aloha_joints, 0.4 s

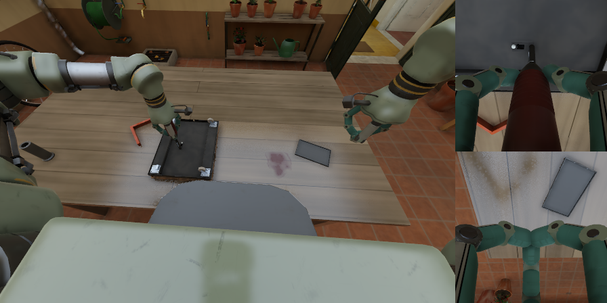R joints 104 68 -90 121 -120 122 -137, 391 -339 1018, 0 0 -100, 86 -51 -1, 0, tips 0 -7 132, 6 3 131, -6 4 131. L joints 101 49 -111 112 -115 89 -113, 458 245 901, 0 -1 -100, -86 -51 0, 25, tips 0 22 145, 14 -13 144, -19 -7 144. Torso joints 345. Base. Camera 96 4 1365, 53 4 -85, 7 -100 0
[1.757, 0.850, -1.933, 1.960, -1.999, 1.554, -1.977, 0.17, 0.000, 0.022, 0.145, 0.014, -0.013, 0.144, -0.019, -0.007, 0.144, 1.818, 1.182, -1.573, 2.109, -2.100, 2.121, -2.392, 0.00, 0.000, -0.007, 0.132, 0.006, 0.003, 0.131, -0.006, 0.004, 0.131, 0.345, 0.000, 0.000, 0.000]

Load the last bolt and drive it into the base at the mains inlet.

[1.828, 0.856, -1.916, 1.968, -1.959, 1.614, -2.013, 0.07, 0.001, 0.000, 0.134, -0.008, 0.010, 0.125, 0.006, 0.003, 0.129, 1.818, 1.183, -1.573, 2.111, -2.100, 2.120, -2.391, 0.00, 0.000, -0.003, 0.129, 0.001, 0.001, 0.127, 0.000, 0.001, 0.127, 0.346, 0.000, 0.000, 0.000]
